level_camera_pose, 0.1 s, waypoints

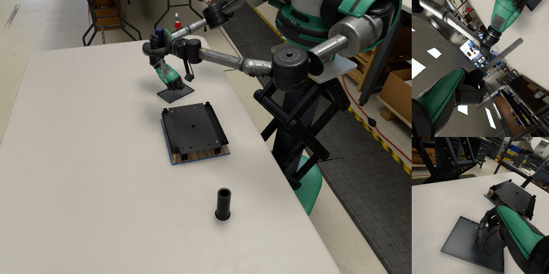R -117 796 1170, 26 96 11, 63 -9 -77, 0, tips 18 39 106, 20 52 108, 7 45 63, -10 42 56, -22 42 51. L -223 514 1026, -100 6 4, -5 -12 -99, 0, tips 35 -64 102, 20 -38 67, 5 -37 67, -10 -33 63, -22 -32 60. Base. Camera 819, 0 68 73, 100 -1 0
R471699543526596511563491423000t500500500i500500500m500500500r500500500l500500500 L444629507400506504495488401000t500500500i500500500m500500500r500500500l500500500 B500500500

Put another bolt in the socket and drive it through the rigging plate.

R474697531542591502546480413000t500504498i500496497l501500500 L443612520401507514486488402000t500499499i501494492m500491492r499489491l501491487
